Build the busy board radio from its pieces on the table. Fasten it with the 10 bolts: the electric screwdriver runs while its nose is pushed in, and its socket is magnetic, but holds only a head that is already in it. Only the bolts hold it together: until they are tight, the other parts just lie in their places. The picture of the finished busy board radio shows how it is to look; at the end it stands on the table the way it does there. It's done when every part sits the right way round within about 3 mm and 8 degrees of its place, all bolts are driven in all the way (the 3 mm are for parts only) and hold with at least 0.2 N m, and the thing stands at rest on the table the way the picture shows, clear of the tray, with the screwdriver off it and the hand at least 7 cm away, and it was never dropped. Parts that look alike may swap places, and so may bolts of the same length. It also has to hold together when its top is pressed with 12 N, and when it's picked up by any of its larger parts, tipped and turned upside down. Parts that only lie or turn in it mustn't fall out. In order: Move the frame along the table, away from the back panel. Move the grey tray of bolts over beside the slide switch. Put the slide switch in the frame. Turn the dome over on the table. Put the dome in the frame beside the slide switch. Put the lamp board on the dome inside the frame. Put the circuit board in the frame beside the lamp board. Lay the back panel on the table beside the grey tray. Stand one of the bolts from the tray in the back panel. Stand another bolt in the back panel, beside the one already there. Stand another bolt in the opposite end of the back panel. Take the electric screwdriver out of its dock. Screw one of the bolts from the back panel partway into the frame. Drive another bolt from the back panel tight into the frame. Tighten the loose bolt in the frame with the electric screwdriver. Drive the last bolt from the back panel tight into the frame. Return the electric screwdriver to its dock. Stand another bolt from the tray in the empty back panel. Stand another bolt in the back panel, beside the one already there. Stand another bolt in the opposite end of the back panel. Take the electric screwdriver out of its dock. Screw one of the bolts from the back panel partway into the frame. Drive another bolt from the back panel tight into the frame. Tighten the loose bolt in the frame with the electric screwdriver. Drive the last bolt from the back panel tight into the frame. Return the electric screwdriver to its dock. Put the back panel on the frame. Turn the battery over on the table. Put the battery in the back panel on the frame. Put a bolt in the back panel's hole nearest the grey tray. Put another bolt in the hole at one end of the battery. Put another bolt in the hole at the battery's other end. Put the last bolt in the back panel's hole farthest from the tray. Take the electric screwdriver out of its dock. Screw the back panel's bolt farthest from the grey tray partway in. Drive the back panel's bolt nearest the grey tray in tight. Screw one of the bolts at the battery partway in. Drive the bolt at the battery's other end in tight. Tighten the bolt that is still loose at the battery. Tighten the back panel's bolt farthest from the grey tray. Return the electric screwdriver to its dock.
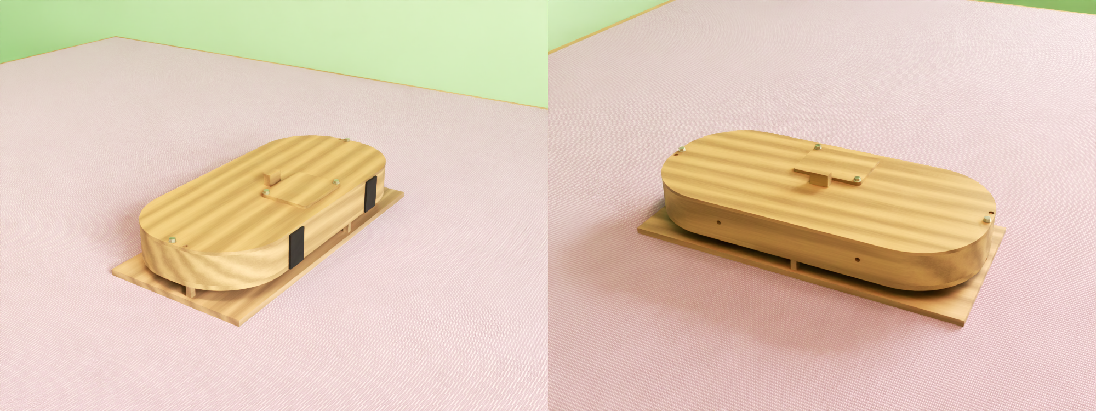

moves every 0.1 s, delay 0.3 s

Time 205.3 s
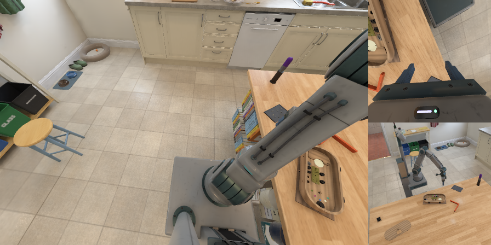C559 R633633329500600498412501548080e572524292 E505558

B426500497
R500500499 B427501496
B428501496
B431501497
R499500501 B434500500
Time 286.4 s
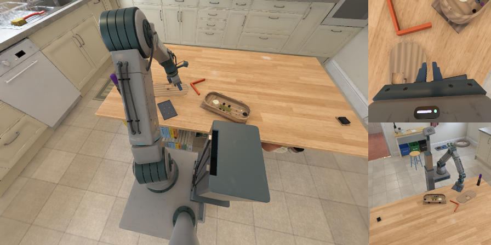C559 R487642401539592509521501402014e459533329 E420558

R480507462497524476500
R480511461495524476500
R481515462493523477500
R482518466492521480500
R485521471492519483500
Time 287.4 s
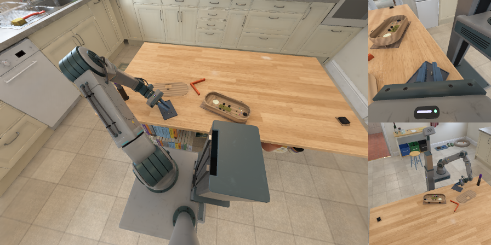C559 R471658371579544457451502413014e421563338 E420558

R500502500500500500500
hold
hold
hold
hold
hold
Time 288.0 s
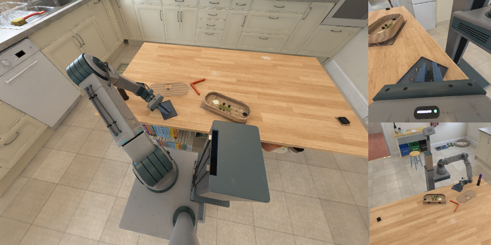C559 R471663370579543455450502414014e420566339 E420558

hold
hold
R500502501500498500500
R500505502500496500500
R501506502500495500500
R501505502500495500500
R501503502
R500502501
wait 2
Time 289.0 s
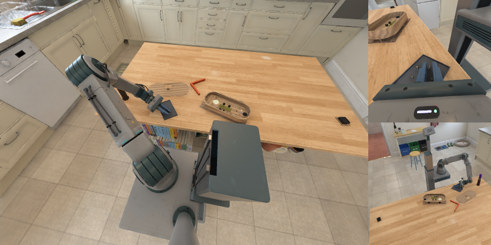C559 R471665371581543460455502411014e418567339 E420558

R500500500500500500486
hold
hold
hold
hold
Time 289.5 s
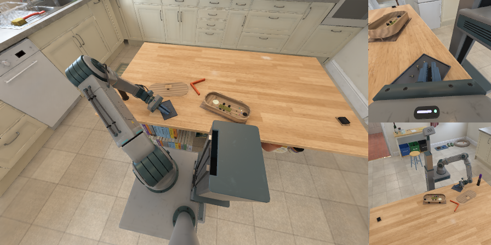C559 R471665371582543461456502410006e418567339 E420558

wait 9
R500496499
R500490499
R498480504501501502500
R493472510503502506500
R485468519506504511500
R478469526509507517500
R473473533512509521500
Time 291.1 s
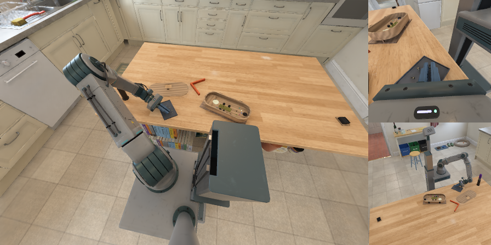C559 R470660372580545461455502411006e421561336 E420558

R471477538515509523500
R469485540516510524500
R468492542518510525500
R467498543519510524500
R467500543520510524500
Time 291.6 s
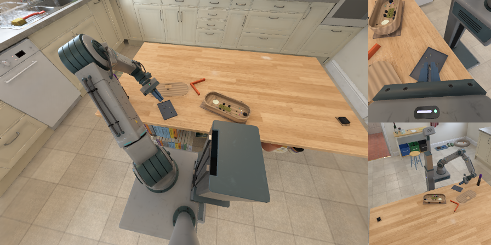C559 R457643389555575464443502418006e434547334 E420558

R467505543520510523500
R467510544521510522500
R468518542521509520500
R470523538521509518500
R476525531517507515500
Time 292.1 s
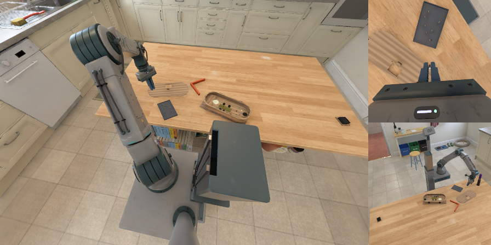C559 R443640408518597484430501428006e443544336 E420558

R482524524513506512500
R490521515509504507500
R495517505
R498510500
hold
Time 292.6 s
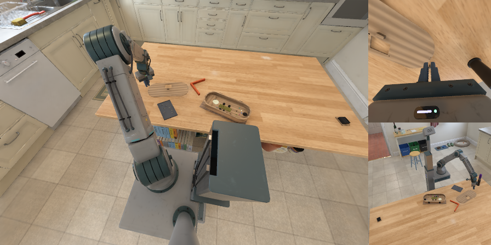C559 R431648426489598514421500439006e447547340 E420558

hold
hold
hold
hold
hold
hold
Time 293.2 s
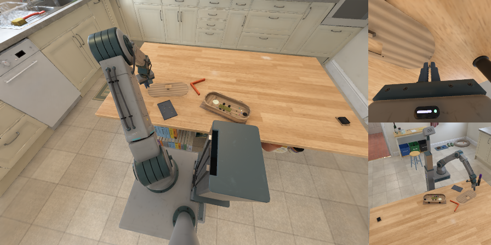C559 R430652427487597518420500440006e448548342 E420558

R500501500
R501505499501500499500
R503510498502500498500
R503512497
R502511498501500499500
R501507500
R499505500
R500503500
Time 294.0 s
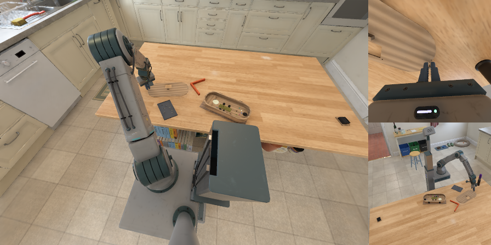C559 R431655426488597520420503440006e447549342 E420558

R500504500
hold
hold
hold
hold
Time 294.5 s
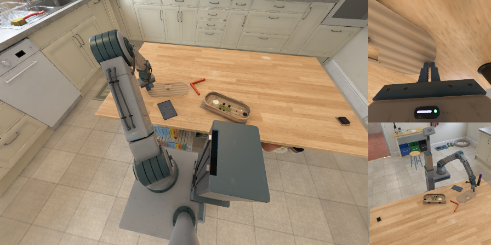C559 R431658426489597521420503440006e447550343 E420558

hold
hold
hold
R500500500500500500514
R500500500500500500509
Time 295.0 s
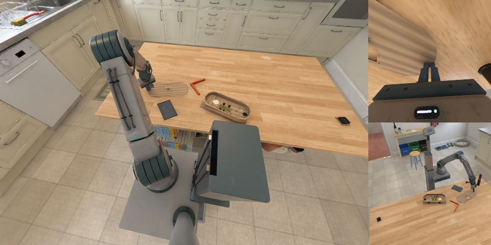C559 R431659426489597520420503440006e447550343 E420558

hold
hold
hold
hold
hold
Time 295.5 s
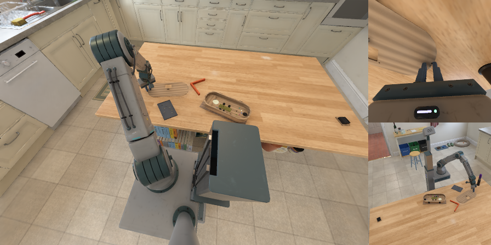C559 R431659426489597520420503440015e447550343 E420558

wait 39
R500499500
R500494500
R500486499
R496474498500499500500
R492463496499498499500
R487454494498496498500
R483450492497494498540
R481448491497494498540
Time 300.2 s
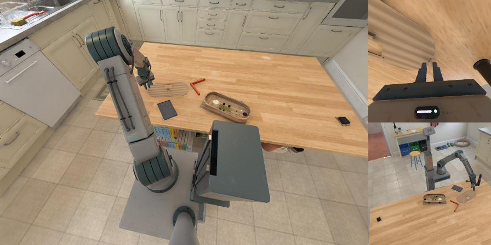C559 R429649425489597520421503439015e446546339 E420558

R480448490497494498537
R479449489496494498500
R478450489496493497500
R473454487496492496500
R467459483496490496500
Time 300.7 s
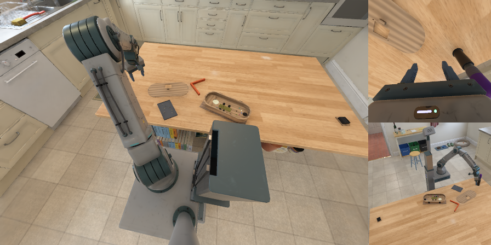C559 R419623421491599514428503431064e445538329 E420558

R461471480495488495500
R458482478494487495500
R460493480495488495500
R467498484496490495500
R477501489497493497500
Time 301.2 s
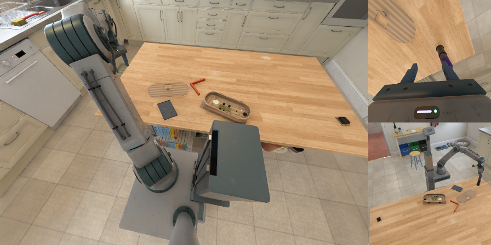C559 R401605411497600505442502419064e439537325 E420558

R485502492498496498500
hold
R498500498500499500500
hold
R500500500
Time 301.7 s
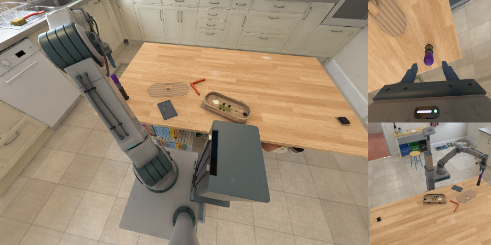C559 R390605406502600500451501413064e434540325 E420558

hold
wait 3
R500504501
R501509503
R501520504
R501529504
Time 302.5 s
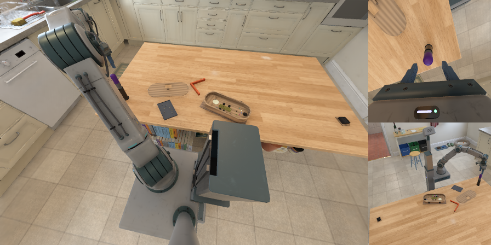C559 R390606406502600500452501412064e433540325 E420558

R500536503e491509504
R499539502
R499536501
R500531500
R501523500
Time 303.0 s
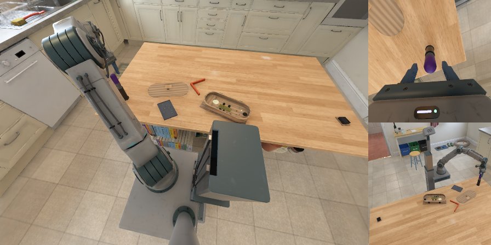C559 R390618407502600500452501412064e431543327 E420558

R500515499
R500507500
R500502500
hold
R500500499500500500460
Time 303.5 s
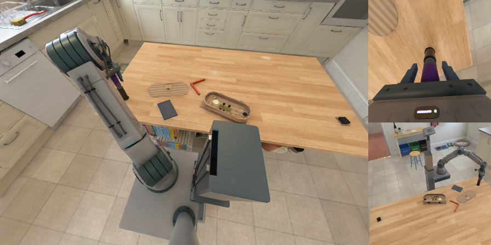C559 R390631407502600500452501412064e429546329 E420558

R500500500500500500460
R500500500500500500460
R500500501500500500490
R500500501500500500490
R500500500500500500490
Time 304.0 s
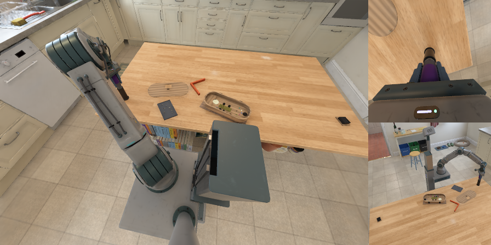C559 R390631407502600500452501412034e429547329 E420558

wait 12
R500497500
R500491500
R500478500
R501465499
R501455499
R501448500
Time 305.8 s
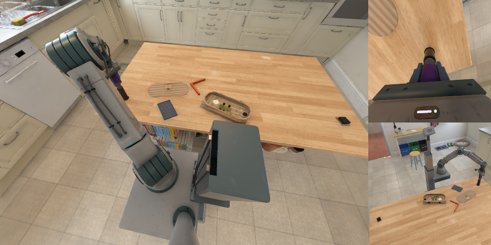C559 R390628407502600500452501412034e429546329 E420558

R502445500
R502443500
R512454502500502500500
R530474507500506500500
R546494511500509500500
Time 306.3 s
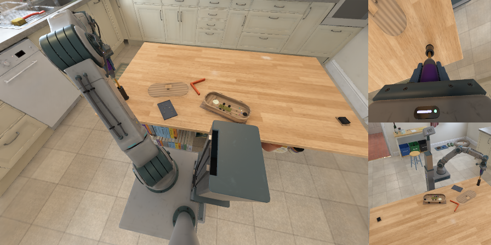C559 R390605407502600500452501412034e433541326 E420558

R552504511500510500500
R553508510500510499500
R553509512500510499500
R554509514500510500500
R554509513500510500500
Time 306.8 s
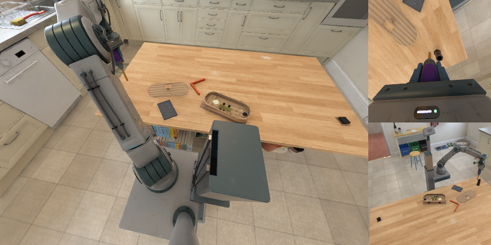C559 R412598412502600500440501420034e442536325 E420558

R555508512500510500500
R555507512501510500500
R555507512500510500500
R554507512500510500500
R554508512500510499500
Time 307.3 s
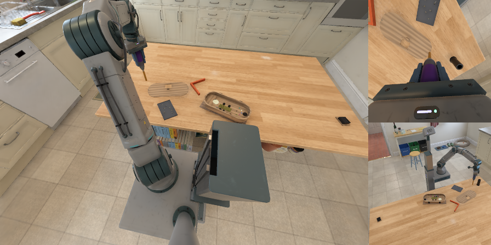C559 R438602419502600500428501431034e449535328 E420558

R554508512501510499500
R554507511500510500500
R554508511500510500500
R555508511500510500500
R555508511500509500500
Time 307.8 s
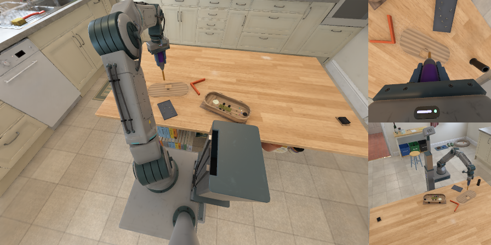C559 R469607426502600499416501447034e460539336 E420558

R554508511501509500500
R553510511500509499500
R542515508500508499500
R527523505500505500500
R513524502501503500500
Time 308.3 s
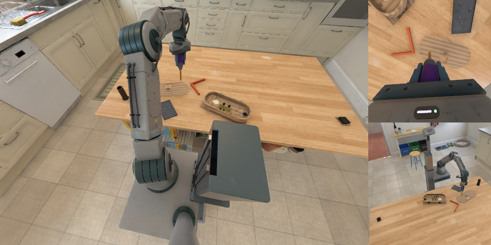C559 R498612432502600499408501461034e472546345 E420558

R505517500
R501509499
hold
hold
hold
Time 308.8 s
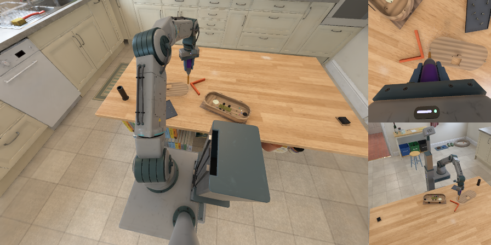C559 R506621434502600499406502467034e476551348 E420558

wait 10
R500500499
R500505498
R500510497
R500514496
R500514496
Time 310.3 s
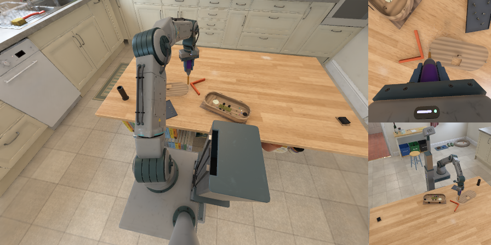C559 R506622434502600499406502467034e475551348 E420558

R500512497
R500507499
R500503500
hold
hold
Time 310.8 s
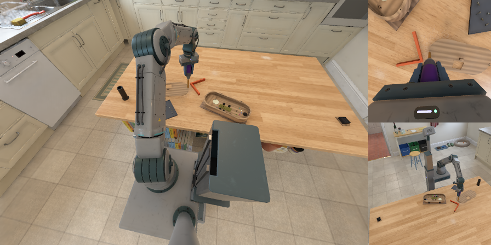C559 R506629432502600499406502467034e475551348 E420558

hold
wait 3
R500499500500501500500
R500499500500509500500
R500500500500519500500
R499500499500528500500
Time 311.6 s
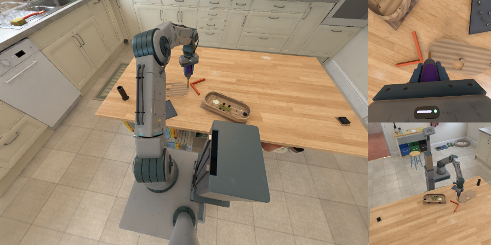C559 R506630432502600499406502467034e475551349 E420558

R499500499500532500500e489503503
R499500499500534500500
R499500499500534500500
R500500499500534500500
R501499500500534500500
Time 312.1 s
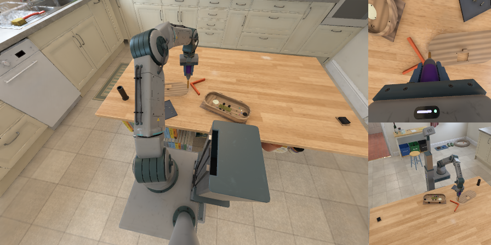C559 R507630432501600499400502502034e472552350 E420558

R501498500500534500500
R500498500500530500500
R500499500500508500500
R499499501500485500500
R500499500500473500500
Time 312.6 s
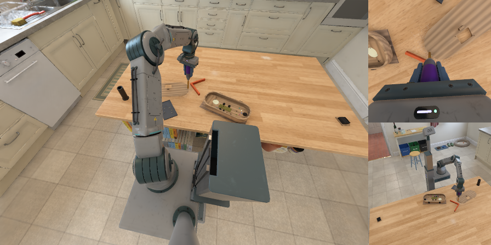C559 R510630431500600498423501563034e468555351 E420558

R500498499500471500500
R500499499500469500500
R501499500500467500500
R500500500500468500500
R500499500500471500500
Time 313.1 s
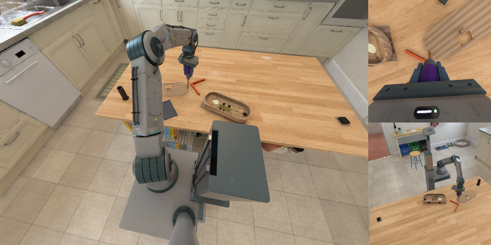C559 R509630432501600498407502538034e470553350 E420558

R500499499500475500500
R500500499500479500500
R501500499500488500500
hold
R500500500
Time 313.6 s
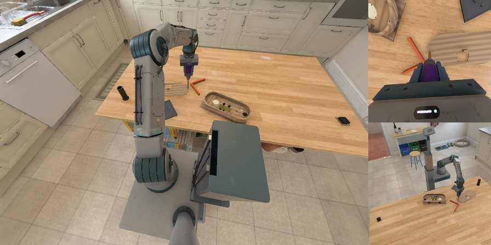C559 R507630432502600498400502491034e473552349 E420558

R500500500500500500500
hold
hold
hold
hold
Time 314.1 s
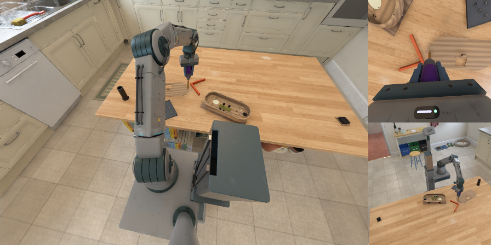C559 R507630432502600499402501480034e474552349 E420558

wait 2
R499499500
R499497500
R499496500
R500494500
R500493499
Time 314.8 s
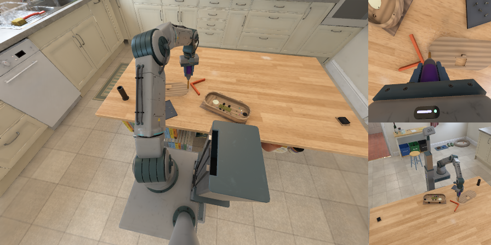C559 R507630432502600499402501480034e474552349 E420558

R500491499
R500490499
R500488500
R500486500
R500483499
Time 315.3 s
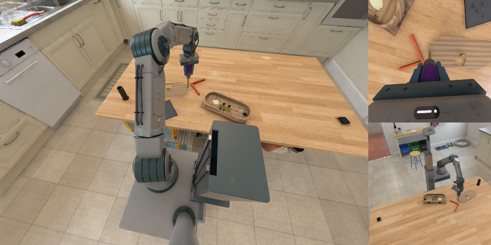C559 R507627432502600499402501480034e474550348 E420558

R503475497
R509466493500502500500
R523468483500504500500e505488488
R536477473500507500500
R543487466500508500500
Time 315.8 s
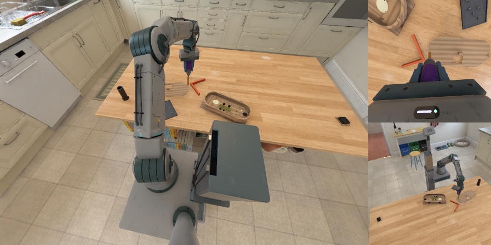C559 R507620432502600499402501480034e475549347 E420558

R545491464500508500500
R544495464500508500500
R544497464500508500500
R544498464500509500500
R544498465500509499500
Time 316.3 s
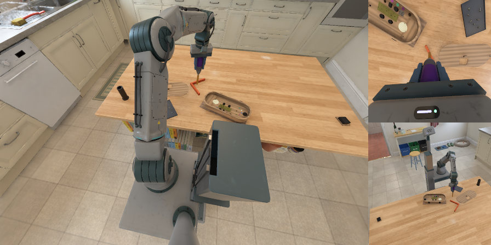C559 R527609417501600499400501492034e481540338 E420558

R544498466499508499500
R543500466499508500500
R544502466500508500500
R544503466500508500500
R543505466500508500500
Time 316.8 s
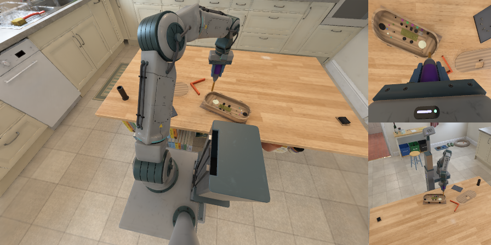C559 R550609399502600498400502507034e490537332 E420558

R542507468500508500500
R535509472500507499500
R526510478500505499500
R514511487500503500500
R506511496
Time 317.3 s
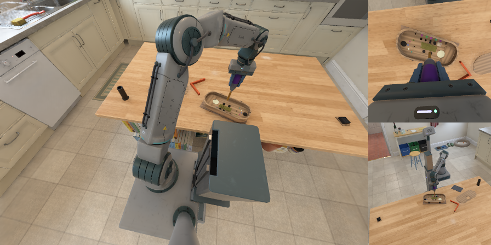C559 R571611383501600498402501520034e498538330 E420558

R501507500
hold
hold
hold
hold
